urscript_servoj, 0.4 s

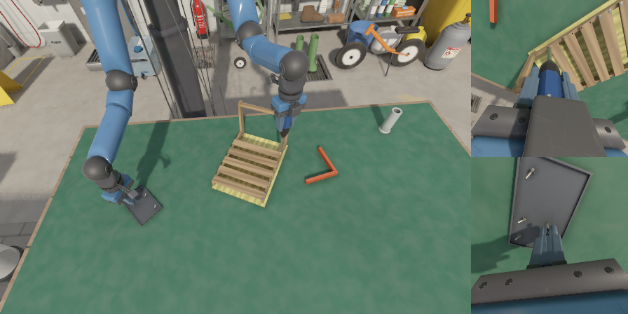R joints 35 17 68 0 -85 104, 454 -472 37, 0 1 -100, 66 -75 -1, 2. L joints -12 32 77 0 -109 4, 604 107 220, -1 1 -100, -13 -99 -1, 34. Torso joints 760. Base. Camera 994 -290 802, -52 26 -81, 53 85 -6
servoj([0.6045, 0.2937, 1.1846, 0.0010, -1.4807, 1.8192]) # right
rq_move(249) # right
servoj([-0.2075, 0.5603, 1.3381, -0.0040, -1.9009, 0.0700]) # left
rq_move(163) # left
set_torso([0.760])
set_base([0.000, 0.000, 0.0000])

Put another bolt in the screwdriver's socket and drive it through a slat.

servoj([0.5605, 0.2705, 1.2568, 0.0551, -1.5367, 1.8357]) # right
rq_move(243) # right
servoj([-0.2069, 0.5562, 1.3202, -0.0029, -1.8804, 0.0702]) # left
rq_move(190) # left
set_base([0.000, 0.000, 0.0002])
